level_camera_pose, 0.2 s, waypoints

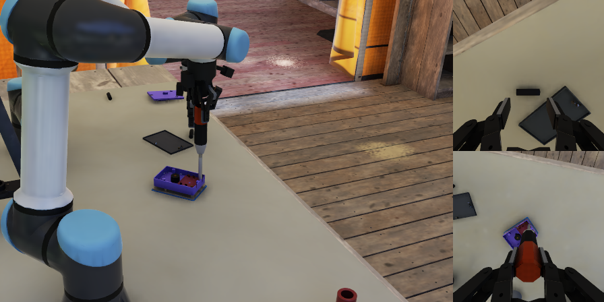R -41 631 1469, 1 100 2, 56 1 -83, 32. L -81 809 1827, 0 100 -1, -1 -1 -100, 59. Camera 876, 2 45 89, 100 -4 0
R490658617501600502556501417032 L480702707500600499499499400059

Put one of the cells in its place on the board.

R490657617501600501556500417023
